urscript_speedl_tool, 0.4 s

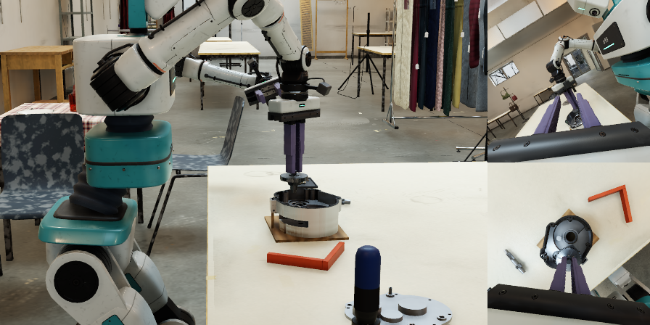R 118 371 1662, 0 100 -1, -76 -1 -65, 12. L 74 229 1927, 4 -1 -100, -94 34 -4, 40. Base. Camera 519, 0 21 98, 100 1 0

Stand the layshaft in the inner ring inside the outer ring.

speedl(in_tool([0.001, -0.001, 0.000, 0.00, 0.00, 0.59]), a=5) # right
rq_move(243) # right
speedl(in_tool([0.000, 0.000, 0.000, 0.00, 0.00, 0.00]), a=5) # left
rq_move(175) # left
set_base([0.000, 0.000, 0.000])
